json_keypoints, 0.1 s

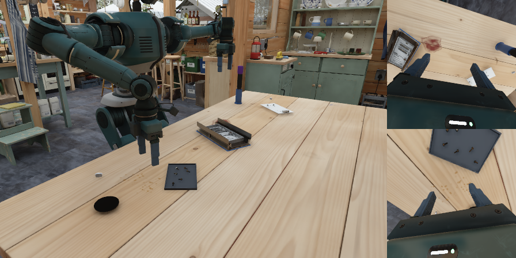R 432 -400 80, 0 0 -100, 93 -38 0, 80. L 330 288 253, 0 0 -100, 0 100 0, 98. Base. Camera 933 -906 436, -52 78 -36, 83 55 0
{"right": {"points": [432.7, -399.6, 199.9, 385.8, -381.3, 80.0, 478.5, -419.0, 79.7]}, "left": {"points": [329.7, 288.6, 372.6, 329.6, 347.5, 252.5, 330.2, 229.1, 252.8]}, "base": [0.0, 0.0, 0.000]}

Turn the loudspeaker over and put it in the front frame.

{"right": {"points": [433.3, -451.1, 198.9, 396.1, -417.2, 79.0, 469.1, -485.6, 78.7]}, "left": {"points": [329.8, 288.4, 373.0, 329.9, 347.3, 252.9, 330.4, 228.9, 253.1]}, "base": [0.1, 0.0, 0.000]}
